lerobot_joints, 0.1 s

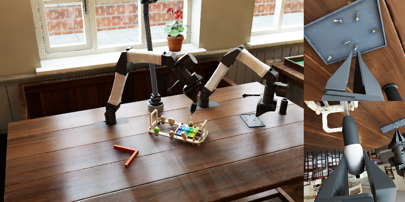R joints 54 17 73 46 90 0, 344 88 210, 41 56 -72, -80 59 0, 34. L joints -38 27 91 63 90 7, 331 502 35, 0 -1 -100, -70 72 0, 10. Camera 1708 -642 952, -84 31 -44, 34 94 -1
{"right_j1.pos": 53.7, "right_j2.pos": 17.2, "right_j3.pos": 72.9, "right_j4.pos": 46.0, "right_j5.pos": 90.0, "right_j6.pos": 0.2, "right_grip.pos": 45, "left_j1.pos": -37.6, "left_j2.pos": 26.9, "left_j3.pos": 91.1, "left_j4.pos": 62.5, "left_j5.pos": 89.8, "left_j6.pos": 6.7, "left_grip.pos": 14}

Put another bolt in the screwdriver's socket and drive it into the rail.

{"right_j1.pos": 53.6, "right_j2.pos": 16.7, "right_j3.pos": 75.7, "right_j4.pos": 43.9, "right_j5.pos": 89.9, "right_j6.pos": 0.1, "right_grip.pos": 32, "left_j1.pos": -37.7, "left_j2.pos": 27.0, "left_j3.pos": 91.1, "left_j4.pos": 61.8, "left_j5.pos": 89.9, "left_j6.pos": 6.3, "left_grip.pos": 14}
